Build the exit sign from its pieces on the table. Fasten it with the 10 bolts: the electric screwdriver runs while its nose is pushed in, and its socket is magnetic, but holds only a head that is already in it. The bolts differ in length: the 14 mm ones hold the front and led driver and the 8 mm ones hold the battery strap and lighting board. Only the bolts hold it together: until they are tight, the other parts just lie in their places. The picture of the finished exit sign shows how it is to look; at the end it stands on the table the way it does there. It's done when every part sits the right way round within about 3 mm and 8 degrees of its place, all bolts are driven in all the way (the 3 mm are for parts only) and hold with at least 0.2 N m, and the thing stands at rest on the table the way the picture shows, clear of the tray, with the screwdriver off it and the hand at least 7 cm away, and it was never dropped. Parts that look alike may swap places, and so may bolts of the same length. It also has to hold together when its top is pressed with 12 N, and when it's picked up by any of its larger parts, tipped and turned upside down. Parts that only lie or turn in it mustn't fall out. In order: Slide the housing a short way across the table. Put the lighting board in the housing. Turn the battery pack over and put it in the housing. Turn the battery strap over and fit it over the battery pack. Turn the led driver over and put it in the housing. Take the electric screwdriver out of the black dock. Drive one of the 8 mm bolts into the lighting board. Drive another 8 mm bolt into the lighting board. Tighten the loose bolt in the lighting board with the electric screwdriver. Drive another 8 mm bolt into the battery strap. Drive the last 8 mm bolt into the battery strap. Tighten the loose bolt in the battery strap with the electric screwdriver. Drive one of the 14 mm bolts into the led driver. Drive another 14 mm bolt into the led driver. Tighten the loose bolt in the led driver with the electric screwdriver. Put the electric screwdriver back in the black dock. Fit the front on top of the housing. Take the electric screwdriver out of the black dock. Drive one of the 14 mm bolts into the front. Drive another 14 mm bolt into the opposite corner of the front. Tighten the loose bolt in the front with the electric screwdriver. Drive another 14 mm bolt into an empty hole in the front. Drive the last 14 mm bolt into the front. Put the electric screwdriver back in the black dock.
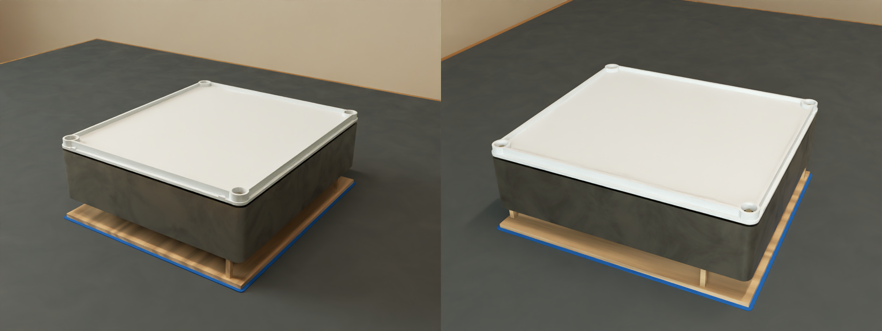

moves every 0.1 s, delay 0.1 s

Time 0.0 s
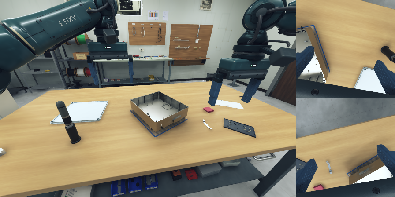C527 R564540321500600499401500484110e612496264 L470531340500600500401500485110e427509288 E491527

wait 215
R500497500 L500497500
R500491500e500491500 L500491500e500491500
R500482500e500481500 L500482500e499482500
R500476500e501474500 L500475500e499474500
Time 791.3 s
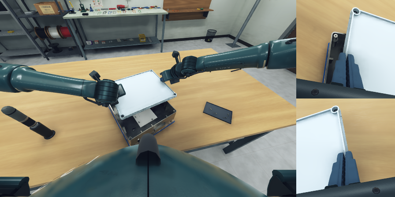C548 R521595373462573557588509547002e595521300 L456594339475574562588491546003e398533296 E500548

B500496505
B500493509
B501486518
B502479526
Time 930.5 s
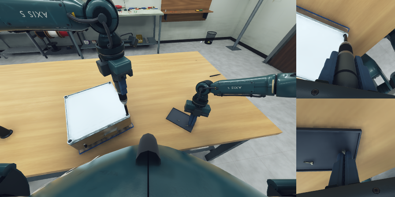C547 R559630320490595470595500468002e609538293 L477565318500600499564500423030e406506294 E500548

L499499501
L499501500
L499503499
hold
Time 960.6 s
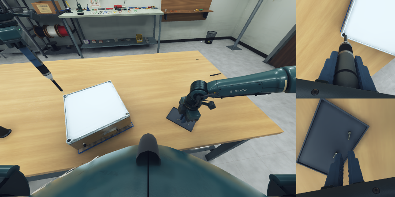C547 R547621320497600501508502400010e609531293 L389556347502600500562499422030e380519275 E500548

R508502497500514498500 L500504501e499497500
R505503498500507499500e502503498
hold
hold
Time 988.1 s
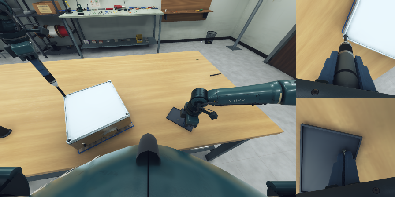C547 R550630318501600501485501401002e611540291 L388566347500600500564500424030e379523274 E500548

hold
hold
L500504501
hold
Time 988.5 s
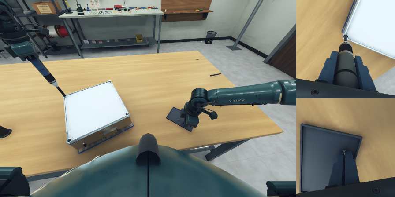C547 R550630318501600501485501401002e611540291 L388566348500600500564500423030e379523274 E500548

hold
L500504500
hold
L500505501
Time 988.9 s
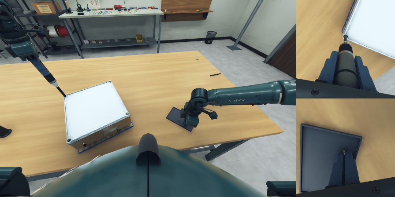C547 R550630318501600501485501401002e611540291 L388566348500600500564500423030e379523274 E500548

hold
hold
L500504500
hold
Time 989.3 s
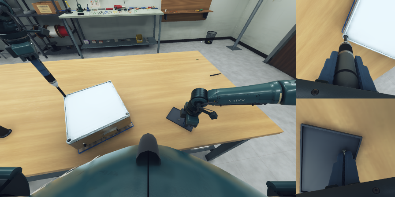C547 R550630318501600501485501401002e611540291 L388567348500600499564500424030e379523274 E500548

hold
L500504501
hold
hold
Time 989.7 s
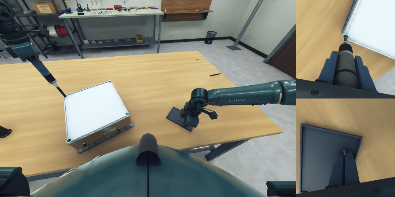C547 R550630318501600501485501401002e611540291 L388567347500600500564500424030e379523274 E500548

L500504501
hold
hold
hold
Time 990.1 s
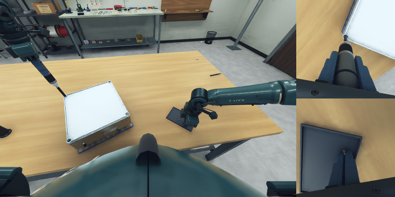C547 R550630319501600501485501401002e611540291 L388567348500600499564500424030e379523274 E500548

L500505500
hold
hold
hold
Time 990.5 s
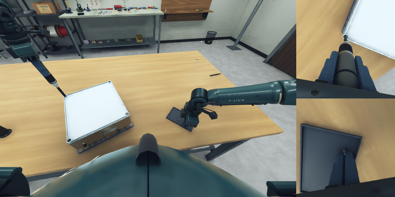C547 R550630318501600501485501401002e611540291 L388567347500600500564500423030e378523274 E500548

L500505501
hold
hold
hold
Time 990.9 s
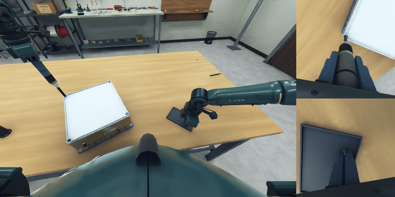C547 R550630319501600501485501401002e611540291 L388567348500600500564500424030e379523274 E500548

hold
hold
hold
hold
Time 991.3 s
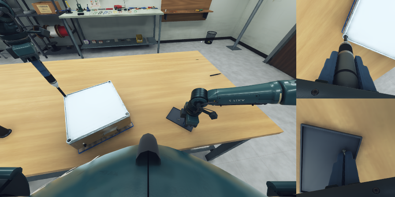C547 R550630318501600501485501401002e611540291 L388567348500600499564500424030e379523274 E500548

hold
hold
hold
hold
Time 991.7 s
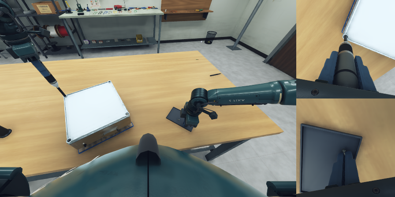C547 R550630318501600501485501401002e611540291 L388567348500600499565500424030e379523274 E500548

hold
hold
hold
hold
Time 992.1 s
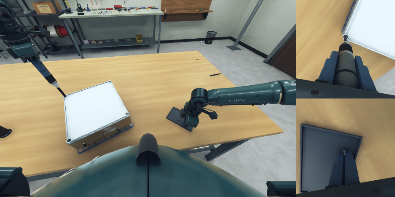C547 R550630318501600501485501401002e611540291 L388567348500600499564500424030e379523274 E500548

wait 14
R500500501 L500502500
R499497501500498500500e499495501 L501500500
R496494503500493501500 L501496500
R492491504500487503500 L503492499
R486491506501479505500 L511488497
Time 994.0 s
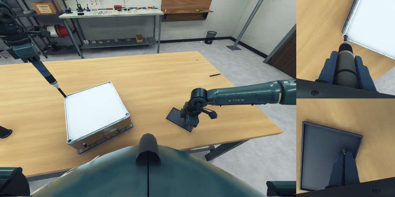C547 R550630319500600501489501401002e610540291 L389568347499600499564500424030e379523274 E500548

R481490508502471507500 L522484494
R478494509504464508500 L534488489
R476497510505459509500e493499507 L540492487
R473497511507456509500 L544495485e501498499
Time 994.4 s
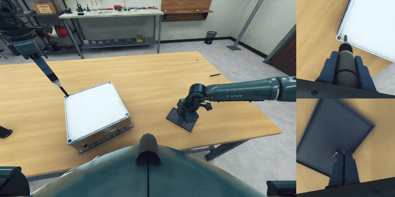C547 R543626322491600502528504404002e609539292 L396564345500600499564500423030e378522273 E500548

R472494512508454509500 L546496484
R472493512510454510500 L548496483
R473496511511455510500 L549499483
R472495512513456510500 L549499485
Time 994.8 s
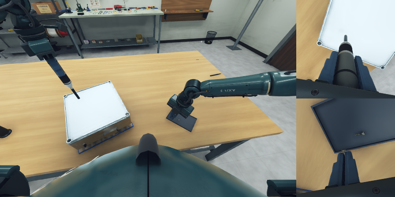C547 R531623327476597501579520442002e605538296 L416561338500600499564500424030e379520274 E500548

R472494513515456509500 L549499486e512492513
R473495513517456509500 L549499485
R473496514518457510500 L549499483
R472496512520458510500 L550499483
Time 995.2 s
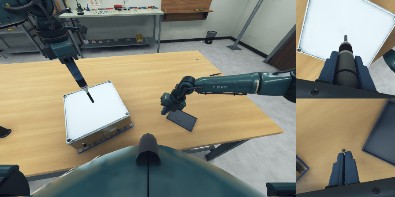C548 R520620332462593501593537505002e601542298 L436560332500600499564500424030e384517279 E500548

R472495511521459510500 L550500484
R472495510523459510500 L549501484e524488520
R473495511524460510500 L548502483
R474495511525462509500 L545502484
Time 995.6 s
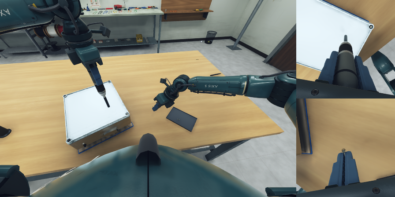C548 R508619337449586501565538566002e597548300 L457561325500600499564499424030e393513287 E500548

R475495512525465509500 L541503487
R478496510522470508500 L531504492
R483497507519475507500 L520505495
R488498505514482505500 L510504497
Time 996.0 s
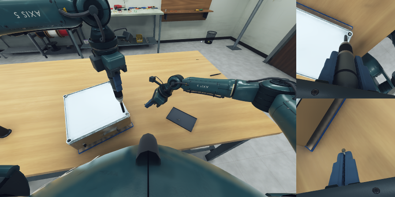C548 R497617341438578500519515597002e592555301 L474563319500600499564500423030e403511295 E500548

R492498503510489503500 L504503499
R496499502505494501500 L500502500
hold
hold
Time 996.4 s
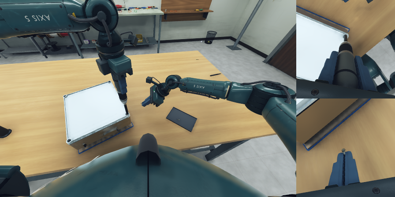C547 R493616343434575499499500600002e590558301 L477565319500600499564499423030e405511296 E500548

hold
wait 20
L500499499
L500500497
L500502496
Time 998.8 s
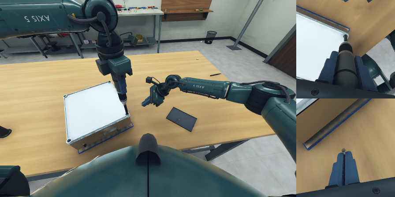C548 R493616343434575499499501600002e589558301 L476565318500600499564499423030e405511296 E500548

L500503497
L500503499
L500505500
L500506500
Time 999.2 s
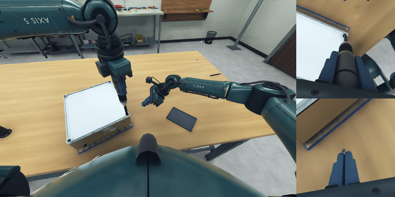C547 R493616343434575499499501600002e589558301 L476566318500600499564500423030e405511296 E500548

L500506500
hold
hold
hold
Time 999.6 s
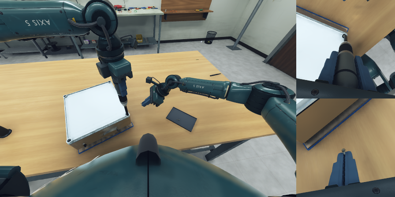C547 R493616343434575499499501600002e589558302 L477566318501600499564499424030e404512296 E500548

R500500500
hold
hold
hold
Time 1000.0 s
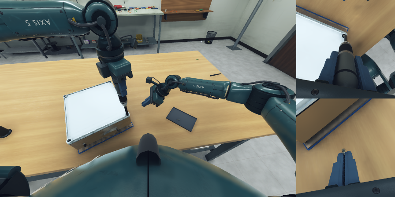C547 R493616343434575499499501600002e589558302 L477566318500600499564499424030e404512296 E500548

hold
hold
hold
hold
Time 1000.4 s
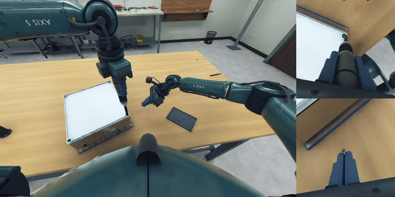C547 R493616343434575499499501600002e589558302 L477566318500600499564499424030e404512296 E500548

L499501500
L499499500
hold
hold
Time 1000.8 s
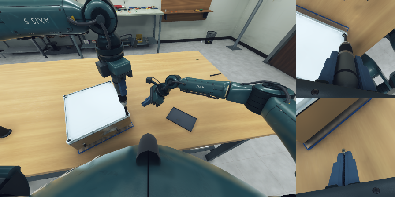C547 R493616343434575499499501600002e589558301 L476565317500600499564499424030e404512296 E500548

hold
hold
hold
hold
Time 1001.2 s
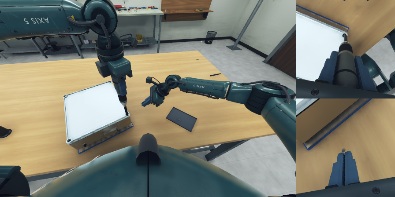C547 R493616343434575499499501600002e589558301 L476565317500600499564499424030e404512296 E500548

hold
hold
hold
L499500501
L499498501
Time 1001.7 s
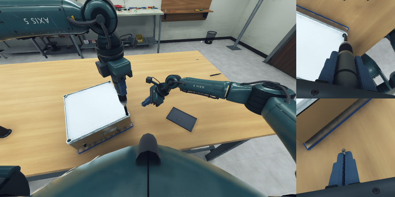C547 R493616343434575499499501600002e589558301 L476565317500600499564499424030e405512296 E500548

L499500501
L500502500
L501504500e501498500
L501506500
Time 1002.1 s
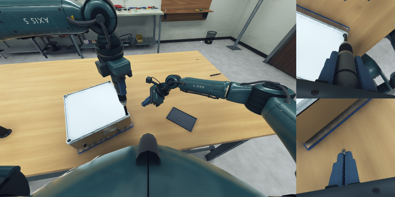C547 R493616343434575499499501600002e589558301 L476566318500600499564500423030e404512296 E500548

L500506500
hold
L499505500
hold
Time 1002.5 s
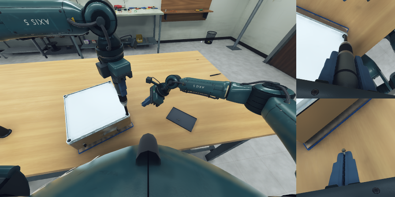C547 R493616343434575499499501600002e589558302 L476566318501600499564499424030e404511296 E500548

hold
hold
hold
hold
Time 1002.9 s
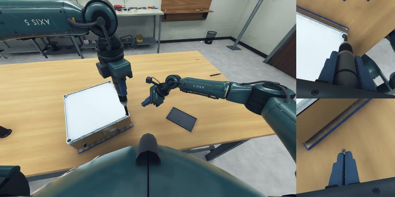C547 R493616343434575499499501600002e589558302 L476566318501600499564499423030e404511296 E500548

hold
L499504500500500501500
hold
hold
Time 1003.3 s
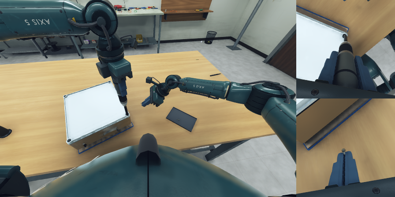C547 R493616343434575499499501600002e589558302 L476566318500600499564499423030e404511296 E500548

L499502501
L499500501
L499500501
hold
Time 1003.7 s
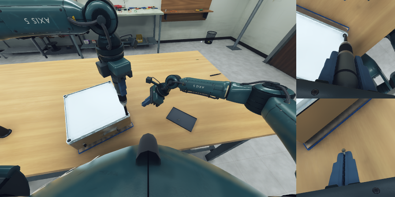C547 R493616343434575499499501600002e589558301 L476566318500600499564499423030e405511296 E500548

hold
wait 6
L500501500
L500499500
L500498500
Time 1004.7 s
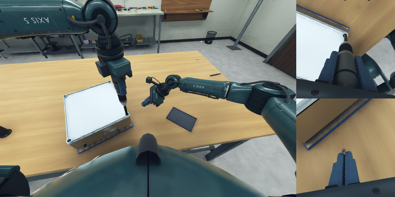C547 R493616343434575499499501600002e589558301 L476566318500600499564499423030e405511296 E500548

L500501500
L500503500
L500505500
L500507501
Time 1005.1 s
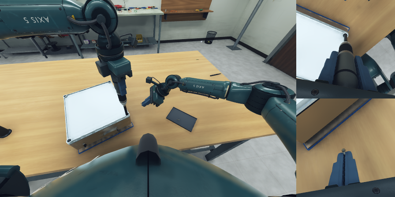C547 R493616343434575499499501600002e589558301 L476566318499600499564500424030e405511296 E500548

L500507501
L500506500
hold
hold
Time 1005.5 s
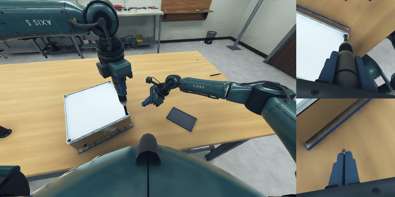C547 R493616343434575499499501600002e589558301 L476567318499600500565500424030e405511296 E500548

hold
hold
hold
hold
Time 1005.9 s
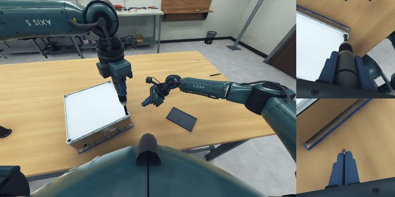C547 R493616343434575499499501600002e589558301 L476567318499600500565500424029e405511296 E500548

hold
hold
hold
L500504500
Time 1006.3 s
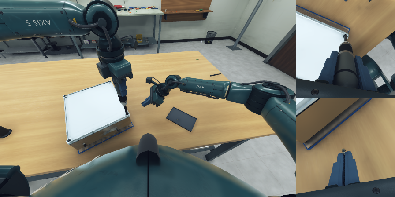C547 R493616343434575499499501600002e589558302 L476567318499600500565501424030e405511296 E500548

L500502499
L499501499
L500501500
hold
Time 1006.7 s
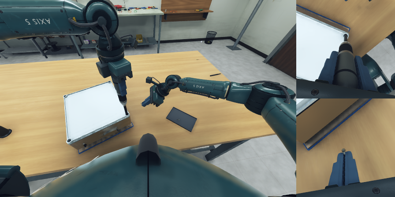C547 R493616343434575499499501600002e589558301 L476566318499600500565501424030e405511296 E500548

hold
hold
hold
hold
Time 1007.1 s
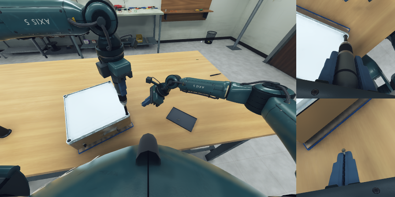C547 R493616343434575499499501600002e589558301 L476566318500600500564500424030e405511296 E500548

hold
hold
hold
L500503498
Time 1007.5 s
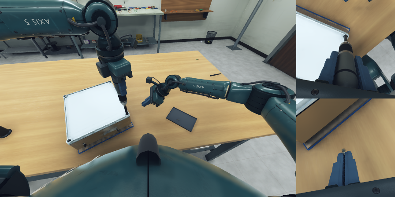C547 R493616343434575499499501600002e589558301 L476566318500600500564500424030e405511296 E500548

L500505498
L500506498
L500505498
hold
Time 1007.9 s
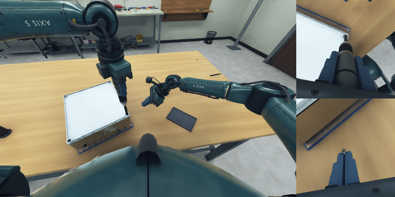C547 R493616343434575499499501600002e589558301 L476567318500600501565501424030e405511296 E500548

L500504498
hold
hold
L500504498
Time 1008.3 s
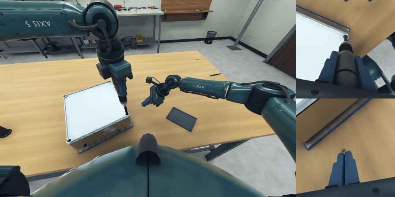C547 R493616343434575499499501600002e589558301 L476567318499600501565501424030e405511296 E500548

hold
hold
L500504499
hold
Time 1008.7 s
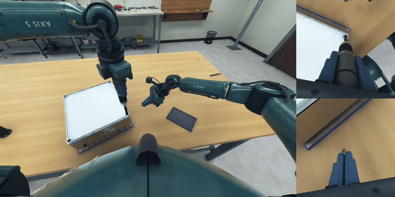C547 R493616343434575499499501600002e589558301 L476567318499600501565501424030e405511296 E500548

L500505498
hold
hold
hold
